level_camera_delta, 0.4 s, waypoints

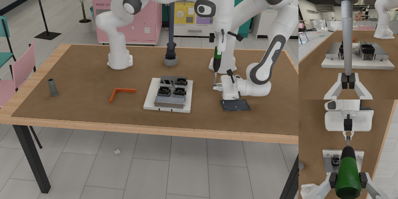R 333 613 1262, 1 100 1, -13 1 -99, 37. L 341 837 1263, -99 1 13, 13 0 99, 2. Camera 939, -2 59 81, 100 3 0

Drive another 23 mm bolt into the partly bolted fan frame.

R500503501500500500463 L500499500500500500515
